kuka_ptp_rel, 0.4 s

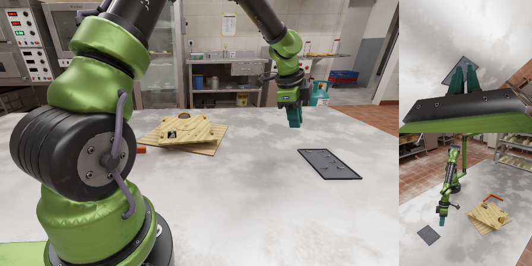R joints 31 35 -24 92 -4 42 67, 329 -423 107, 9 -36 -93, 74 -59 31, 13. Camera -174 -122 314, 90 -2 -43, -3 -100 -1

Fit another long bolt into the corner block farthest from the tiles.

PTP_REL {A1 8.96, A2 1.97, A3 3.48, A4 1.15, A5 -5.62, A6 -9.61, A7 -20.64}
